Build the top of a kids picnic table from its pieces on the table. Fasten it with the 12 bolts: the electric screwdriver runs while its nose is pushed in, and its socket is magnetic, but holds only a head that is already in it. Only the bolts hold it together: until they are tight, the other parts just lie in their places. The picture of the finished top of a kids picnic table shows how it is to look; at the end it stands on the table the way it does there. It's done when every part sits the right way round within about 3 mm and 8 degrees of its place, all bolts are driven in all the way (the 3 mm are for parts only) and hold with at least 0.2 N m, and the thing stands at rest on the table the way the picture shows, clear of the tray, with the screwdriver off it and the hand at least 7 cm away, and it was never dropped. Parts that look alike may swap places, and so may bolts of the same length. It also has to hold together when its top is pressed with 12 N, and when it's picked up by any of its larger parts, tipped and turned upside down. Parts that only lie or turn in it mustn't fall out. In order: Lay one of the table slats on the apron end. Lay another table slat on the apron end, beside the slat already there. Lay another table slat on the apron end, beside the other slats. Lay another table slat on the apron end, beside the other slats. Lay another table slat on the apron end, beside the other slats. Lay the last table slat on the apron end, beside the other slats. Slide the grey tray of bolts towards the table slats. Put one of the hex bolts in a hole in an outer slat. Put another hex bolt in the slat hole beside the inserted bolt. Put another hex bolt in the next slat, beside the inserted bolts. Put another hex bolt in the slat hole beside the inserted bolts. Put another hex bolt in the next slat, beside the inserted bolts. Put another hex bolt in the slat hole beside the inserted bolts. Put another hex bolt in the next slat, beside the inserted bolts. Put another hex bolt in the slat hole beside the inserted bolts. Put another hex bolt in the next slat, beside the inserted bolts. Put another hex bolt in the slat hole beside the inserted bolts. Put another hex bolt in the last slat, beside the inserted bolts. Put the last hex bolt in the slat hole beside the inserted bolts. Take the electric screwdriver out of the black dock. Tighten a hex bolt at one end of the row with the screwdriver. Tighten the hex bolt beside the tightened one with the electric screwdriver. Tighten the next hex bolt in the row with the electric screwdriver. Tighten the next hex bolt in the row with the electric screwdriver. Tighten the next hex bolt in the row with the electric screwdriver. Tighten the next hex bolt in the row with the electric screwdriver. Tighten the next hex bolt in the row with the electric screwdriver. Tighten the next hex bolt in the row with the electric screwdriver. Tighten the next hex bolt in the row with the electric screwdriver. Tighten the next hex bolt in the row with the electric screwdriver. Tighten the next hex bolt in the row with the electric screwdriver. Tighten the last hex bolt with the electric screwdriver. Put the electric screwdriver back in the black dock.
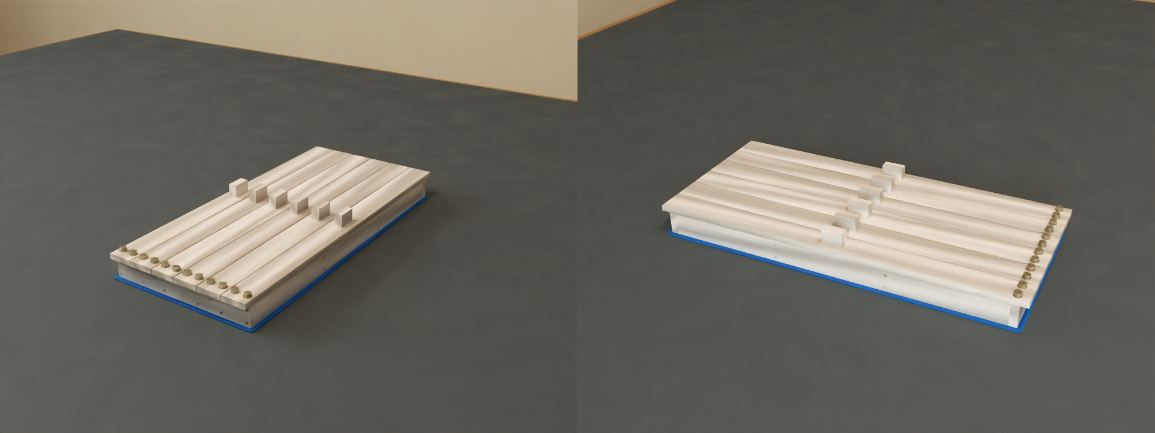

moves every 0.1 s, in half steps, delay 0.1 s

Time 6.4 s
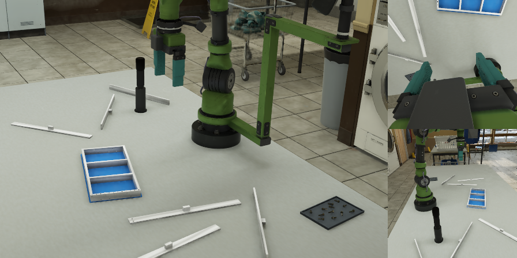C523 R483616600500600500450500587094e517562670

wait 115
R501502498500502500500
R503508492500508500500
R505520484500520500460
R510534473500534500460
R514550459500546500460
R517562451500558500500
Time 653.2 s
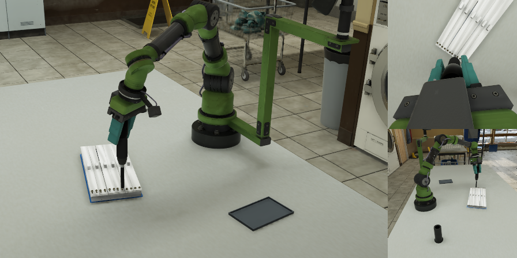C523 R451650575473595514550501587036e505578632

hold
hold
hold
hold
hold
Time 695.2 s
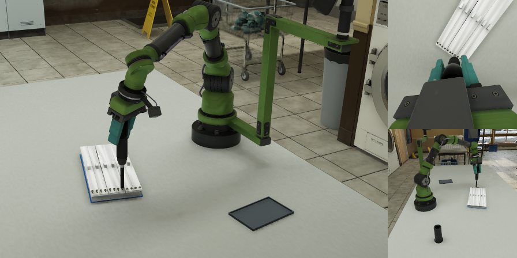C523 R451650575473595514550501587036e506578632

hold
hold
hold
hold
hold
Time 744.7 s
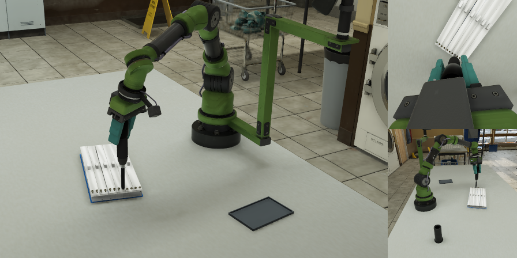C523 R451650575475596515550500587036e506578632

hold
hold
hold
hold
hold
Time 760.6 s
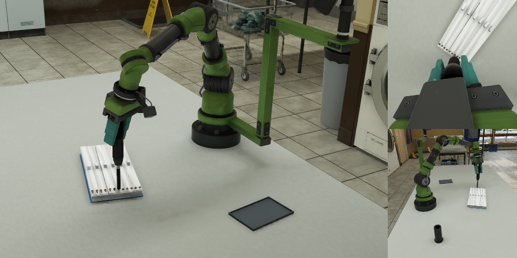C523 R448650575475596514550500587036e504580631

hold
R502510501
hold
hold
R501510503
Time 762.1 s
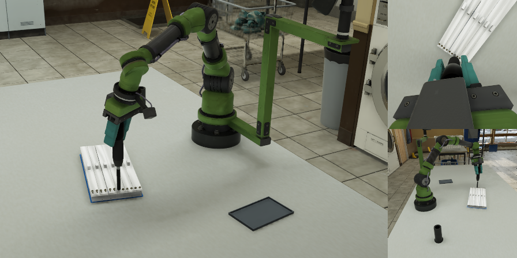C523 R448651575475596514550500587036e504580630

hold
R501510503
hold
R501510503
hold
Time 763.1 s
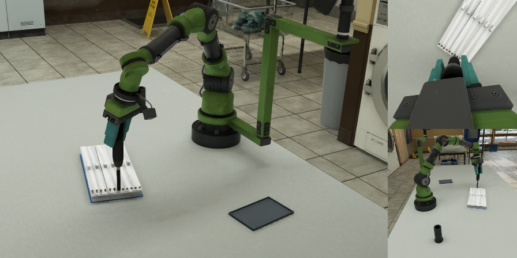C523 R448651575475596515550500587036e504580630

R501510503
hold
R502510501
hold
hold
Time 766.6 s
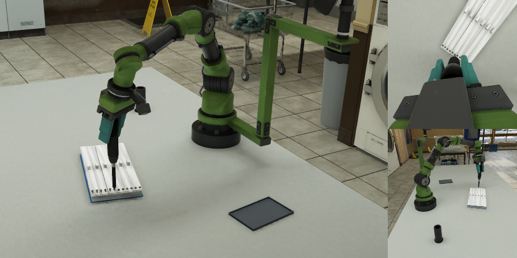C523 R445648573475596515550499587036e502582629

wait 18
R500500500
R500502500
R500504500
R500504500
R502502501
hold
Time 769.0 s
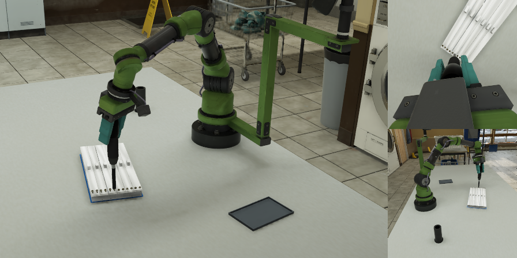C523 R445649573475596515550499587036e502582629

R502500501
R501500503
R501502503
R501504503
R502506501
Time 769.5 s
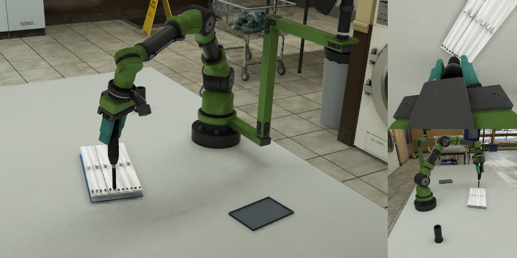C523 R445649574475596514550500587036e502581629

R502510501
R502512501
hold
R501510503
hold
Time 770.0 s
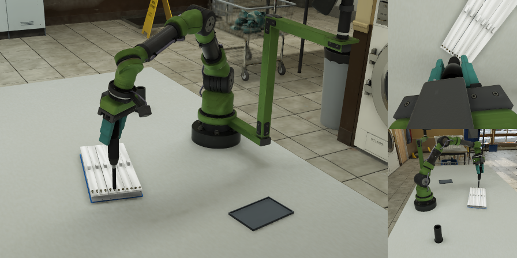C523 R445649574475596514550500587036e503581629

hold
hold
hold
hold
hold
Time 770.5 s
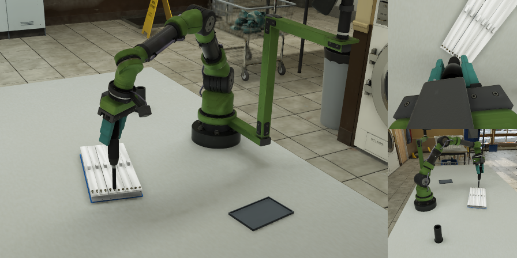C523 R445649574475596514550500587036e502581629

hold
hold
hold
hold
hold
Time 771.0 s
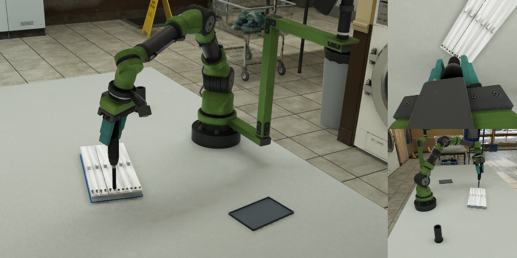C523 R445649574475596514550500587036e502581629

hold
hold
hold
hold
hold
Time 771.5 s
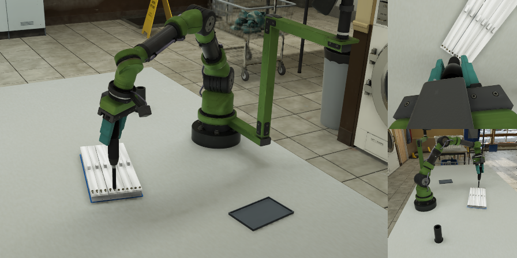C523 R445649574475596514550500587036e502581629

hold
hold
hold
R502508501
R500500500
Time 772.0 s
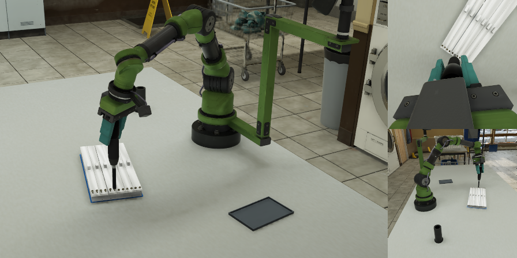C523 R445649574475596514550500587036e502581629

R499494497
R500498500
hold
R499496502
hold
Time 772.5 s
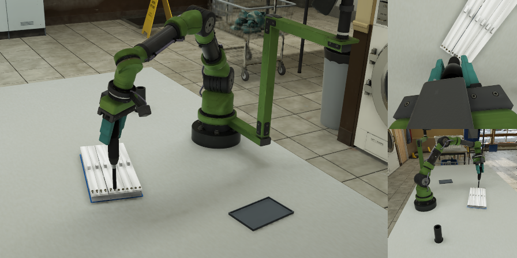C523 R445649574475596515550499587036e502582629

hold
hold
hold
hold
R501502498
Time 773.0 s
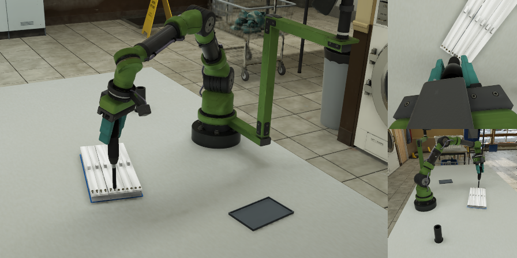C523 R445649574476596515550499587036e502581629

R502506501
R502506501
R502506501
R502508501
hold
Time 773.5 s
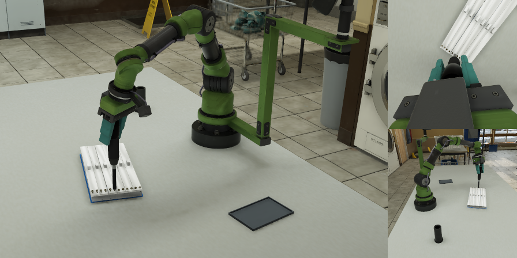C523 R445650574475596514550500587036e503581629

hold
R502506501
hold
hold
hold
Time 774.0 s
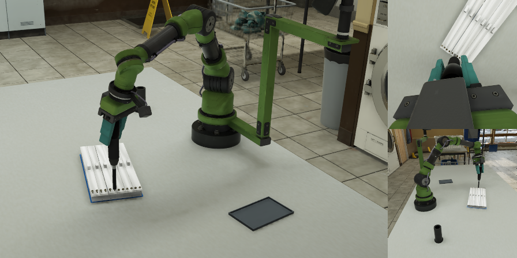C523 R446650574475596514550500587036e503581629

hold
hold
hold
hold
hold
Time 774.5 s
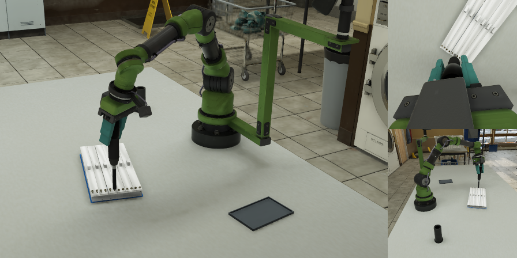C523 R446650574475596514550500587036e503581629

hold
hold
hold
hold
hold
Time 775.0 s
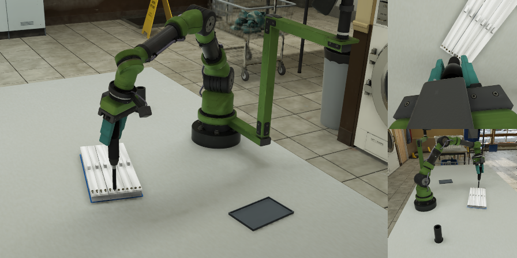C523 R446650574475596514550500587036e503581629

hold
hold
hold
hold
hold
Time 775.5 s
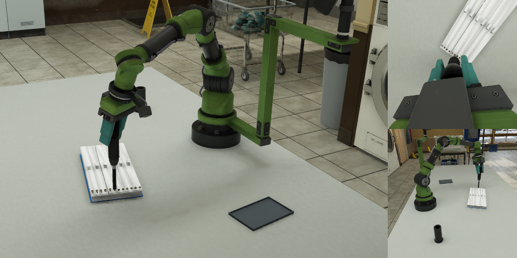C523 R446650574475596514550500587036e503581629

R502508501
hold
R502510501
hold
hold
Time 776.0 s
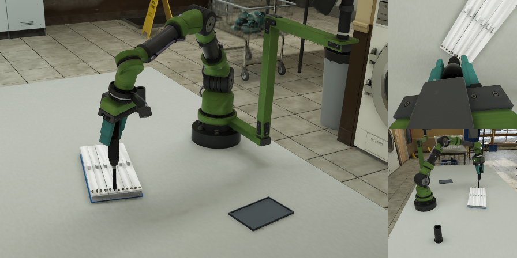C523 R446650574475596514550500587036e503581629

hold
R502510501
hold
hold
R501510503
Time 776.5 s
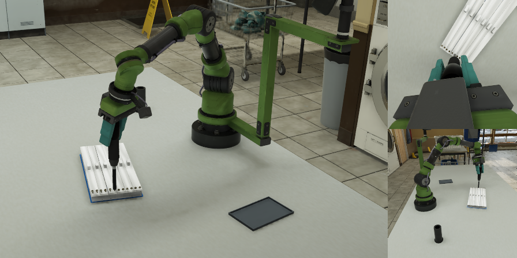C523 R446650574475596514550500587036e503581629

hold
R502510501
hold
R502510501
hold
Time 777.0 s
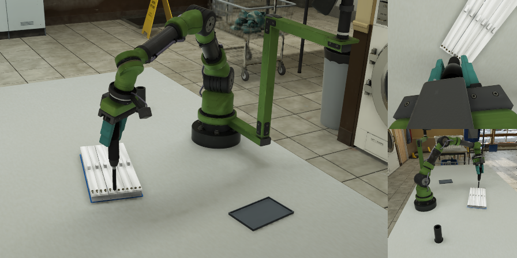C523 R446650574475596514550500587036e503581629

hold
hold
R502510501
hold
hold
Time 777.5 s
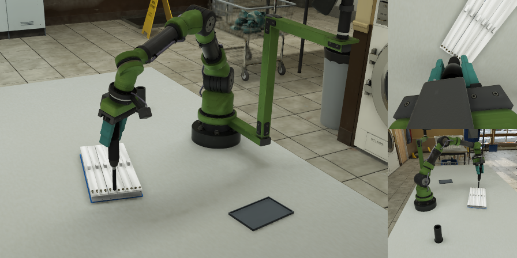C523 R446651574475596514550500587036e503581629

R502510501
hold
R502512501
hold
hold
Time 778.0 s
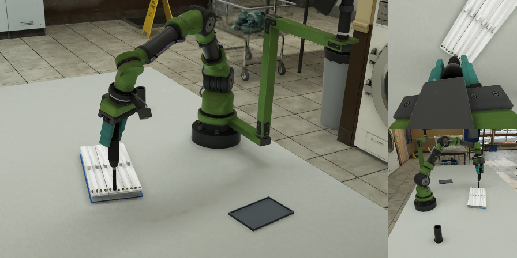C523 R446651574475596514550500587036e503581629

hold
hold
hold
hold
hold
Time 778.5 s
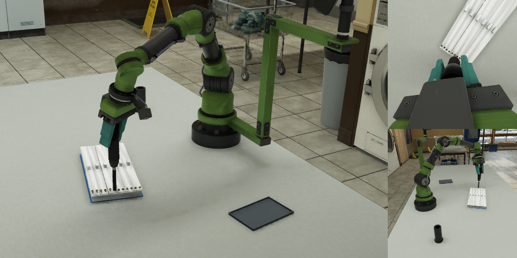C523 R446651574475596514550500587036e503581629

hold
R501510503
hold
R502510501
hold
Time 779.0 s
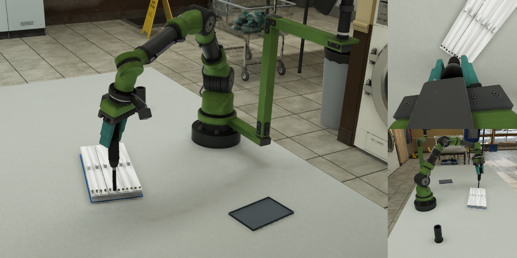C523 R445651574475596514550500587036e503581629

R502510501
hold
R502512501
hold
hold
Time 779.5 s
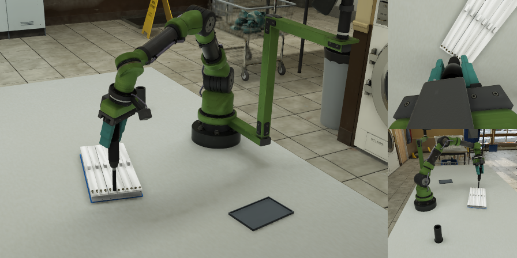C523 R445651574475596514549500587036e502581629

hold
hold
Re507504493
hold
hold
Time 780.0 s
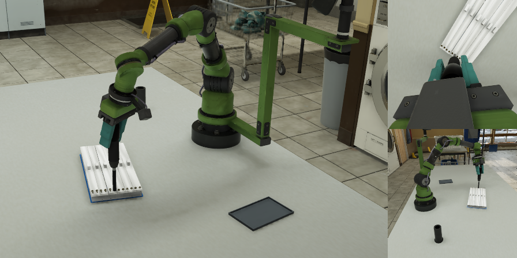C523 R446651574475596514550500587036e503582628

hold
hold
hold
hold
hold
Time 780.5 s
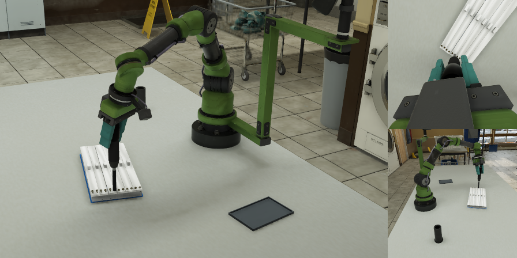C523 R446651574475596514550500587036e503582628

hold
hold
hold
hold
hold
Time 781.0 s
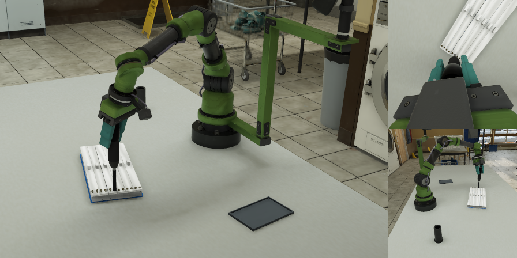C523 R446651574475596514550500587036e503582628

hold
hold
hold
hold
hold
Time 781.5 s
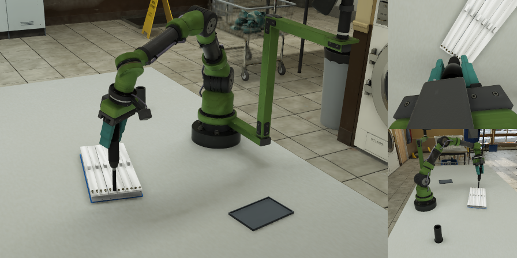C523 R446651574475596514550500587036e503582628

R502506501500498500500
R500502500500490500500
R498496499503488499500
R498492499
R500490500500500500500
